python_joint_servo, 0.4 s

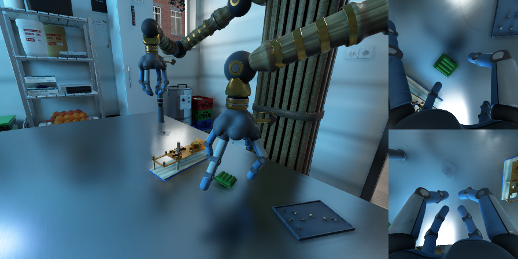R joints 72 62 -95 118 63 -99 7, 561 -335 239, 0 0 -100, 78 62 0, 40, tips 0 -29 179, 30 0 179, 0 30 179, -30 1 179. L joints 50 70 -119 105 61 -69 -9, 568 205 69, 0 0 -100, -27 96 0, 101, tips 0 60 178, 145 0 158, 0 -60 178, -144 0 160. Torso joints 472. Base. Camera 945 519 345, -57 -76 -32, -80 60 1
right.servo_j([1.254, 1.082, -1.651, 2.064, 1.101, -1.730, 0.118])
right.gripper.move(0.040)
right.move_thumb(0.000, -0.029, 0.179)
right.move_index(0.030, 0.000, 0.179)
right.move_middle(0.000, 0.030, 0.179)
right.move_ring(-0.030, 0.001, 0.179)
left.servo_j([0.872, 1.229, -2.084, 1.831, 1.073, -1.199, -0.149])
left.gripper.move(0.101)
left.move_thumb(0.000, 0.060, 0.178)
left.move_index(0.145, 0.000, 0.158)
left.move_middle(0.000, -0.060, 0.178)
left.move_ring(-0.144, 0.000, 0.160)
torso.move(0.472)
base.move(0.000, 0.000, 0.000)

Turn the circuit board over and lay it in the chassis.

right.move_thumb(0.000, -0.030, 0.179)
right.move_index(0.031, 0.000, 0.179)
left.servo_j([0.849, 1.231, -2.061, 1.809, 1.091, -1.208, -0.158])
left.gripper.move(0.098)
left.move_thumb(0.000, 0.059, 0.179)
left.move_index(0.146, 0.000, 0.157)
left.move_middle(0.000, -0.060, 0.179)
left.move_ring(-0.143, 0.000, 0.160)
